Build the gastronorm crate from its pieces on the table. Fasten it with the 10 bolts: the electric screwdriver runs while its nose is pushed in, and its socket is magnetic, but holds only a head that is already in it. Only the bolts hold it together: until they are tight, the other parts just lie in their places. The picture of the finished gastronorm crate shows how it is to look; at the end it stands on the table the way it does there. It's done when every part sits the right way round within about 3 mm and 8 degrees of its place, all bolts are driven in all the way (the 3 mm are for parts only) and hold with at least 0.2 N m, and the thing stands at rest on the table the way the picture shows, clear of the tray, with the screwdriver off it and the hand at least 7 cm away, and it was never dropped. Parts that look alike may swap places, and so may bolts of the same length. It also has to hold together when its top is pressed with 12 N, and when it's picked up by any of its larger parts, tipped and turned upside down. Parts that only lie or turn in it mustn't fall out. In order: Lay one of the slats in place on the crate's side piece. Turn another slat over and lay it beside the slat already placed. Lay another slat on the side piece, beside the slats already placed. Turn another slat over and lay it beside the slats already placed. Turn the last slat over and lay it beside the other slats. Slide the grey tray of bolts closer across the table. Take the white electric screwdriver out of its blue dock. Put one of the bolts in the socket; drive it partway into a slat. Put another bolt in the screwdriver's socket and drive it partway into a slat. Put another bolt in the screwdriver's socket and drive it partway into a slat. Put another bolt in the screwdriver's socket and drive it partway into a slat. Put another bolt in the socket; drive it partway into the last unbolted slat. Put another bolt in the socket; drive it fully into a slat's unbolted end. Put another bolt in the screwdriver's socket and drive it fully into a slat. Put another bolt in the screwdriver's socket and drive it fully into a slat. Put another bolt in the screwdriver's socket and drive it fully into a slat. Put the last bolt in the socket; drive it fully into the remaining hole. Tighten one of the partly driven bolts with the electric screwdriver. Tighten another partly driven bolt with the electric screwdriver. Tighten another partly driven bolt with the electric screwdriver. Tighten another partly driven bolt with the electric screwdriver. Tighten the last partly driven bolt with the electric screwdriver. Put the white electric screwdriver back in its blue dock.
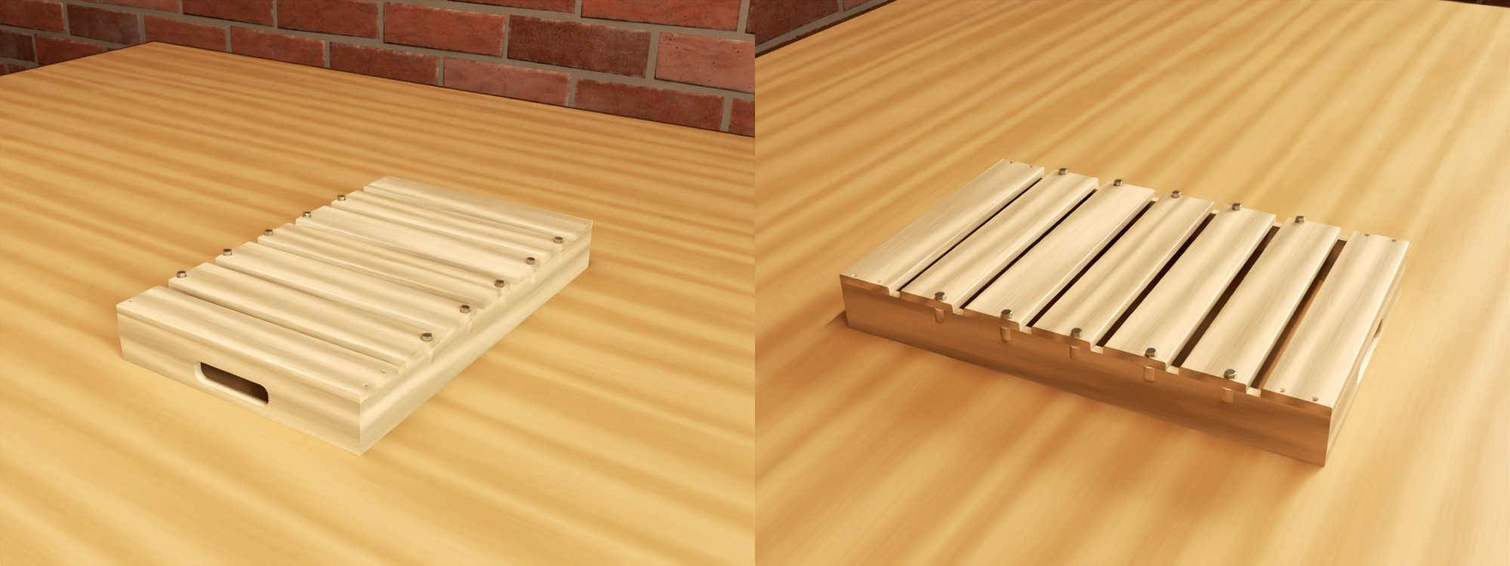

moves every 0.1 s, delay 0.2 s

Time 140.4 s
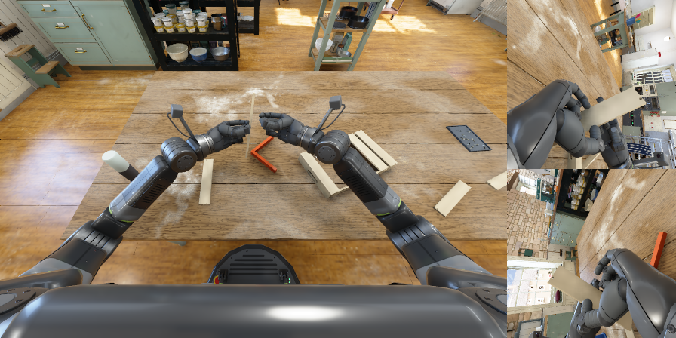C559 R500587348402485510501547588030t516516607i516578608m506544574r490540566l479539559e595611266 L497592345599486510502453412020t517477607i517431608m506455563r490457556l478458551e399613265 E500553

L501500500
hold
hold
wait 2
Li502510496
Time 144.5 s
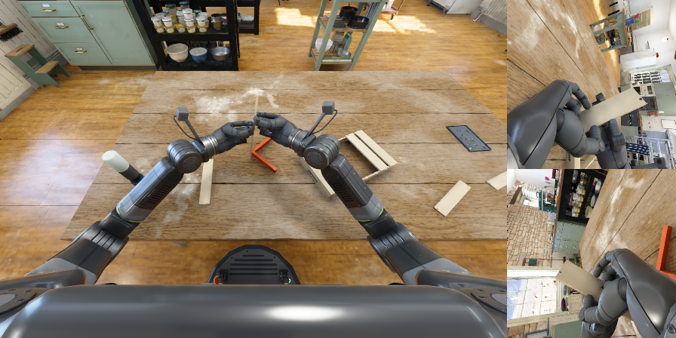C559 R496586349404480518506548588020t516523606i517570607m506544571r490540563l479539557e586617264 L498592345598486510502453412020t517477607i517431608m506455563r490457556l478458551e401614265 E500553

Rt501509498m500500497r500500497l500500498
Rm500500497r500501497l500500498
Rm500500497l500501498
Rm500500497r500501497l500501498
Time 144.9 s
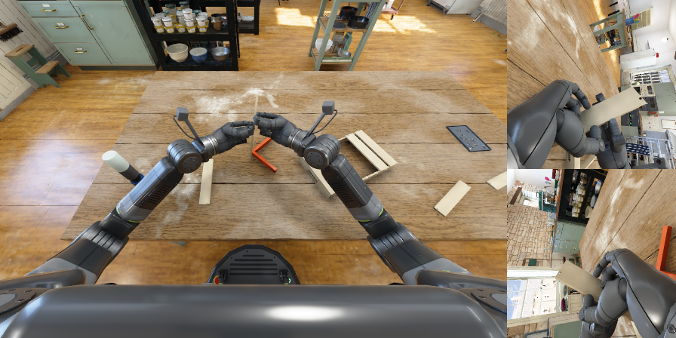C559 R496586349404480518506548588019t517523607i517570607m506544567r490541560l479540554e586617264 L498592345598486510502453412020t517477607i517431608m506455563r490457556l478458551e401614265 E500553

Rm500500497l500501498
Rm500501498r500501498
Rm500501498l500501499
Rr500501499 Lt499496499i501506498
Rr500501499 Lt500499500i500502500
Lt500501500i500499500
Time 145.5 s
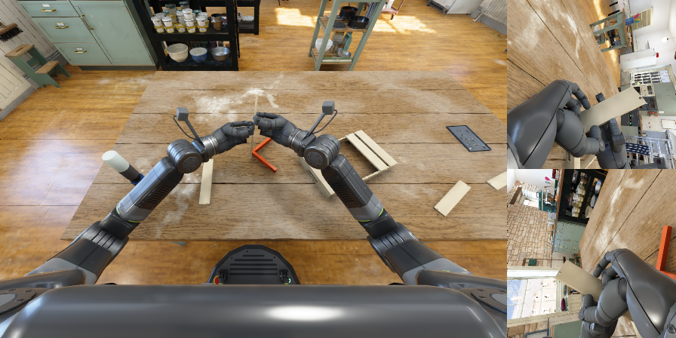C559 R496586349404480518506548588020t517523607i517570607m506545563r490542556l479542551e586617264 L498592345598486510502453412020t517477607i517431608m506455563r490457556l478458551e401614265 E500553

Rt500508497 Lt500502500i500498500
Ri501492497 Lt500503500i500497500
L500499499t500503500i500497500
Lt499506501i499493500m500501503r500501502l500501501
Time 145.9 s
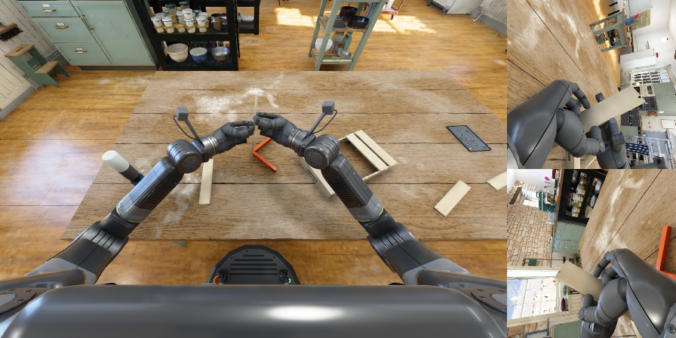C559 R496586349404480518506548588020t517523607i517571607m506545563r490543556l478542551e586617264 L498592345598486510502453412022t517479607i517429608m506455563r490457556l478458551e401614265 E500553

Lt498504500m500501506r500500504l501502505
Li499496499r500501503l500501503
Lm500500506r500502506l501501505
L499499500m500500506r500502505l500501504
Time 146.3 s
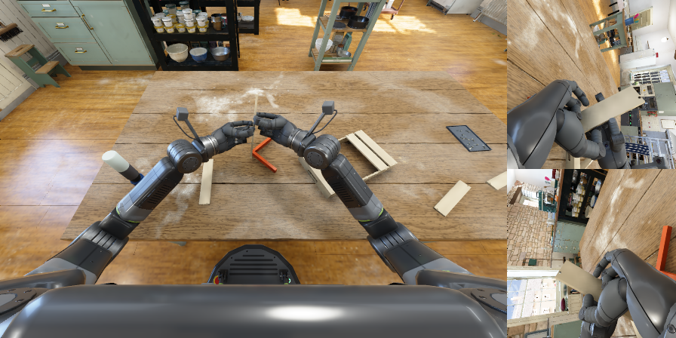C559 R496586349404480518506548588020t517523607i517571607m506545563r490543556l478542551e586617264 L498592345598486510502453412030t516484607i516422608m506456568r490458559l478460555e401614265 E500553

L494499500
L487498501r500500502l500501502
L479498501r500500502
L476498501
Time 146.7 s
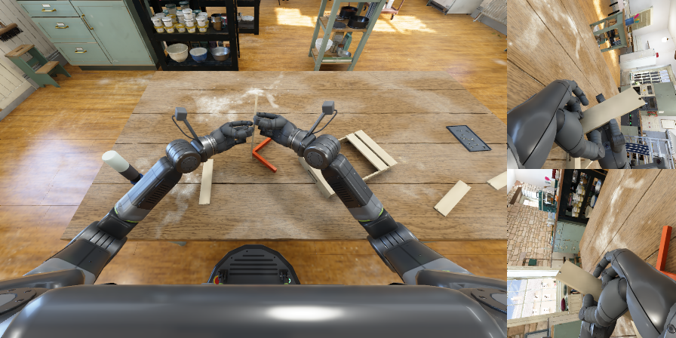C559 R496586349404480518506548588020t517523607i517571607m506545563r490543556l478542551e586617264 L496592346598486510502453412030t515484607i516422607m506456573r490460564l478461559e398613265 E500553

L479498501l500500501
L485498501
hold
hold
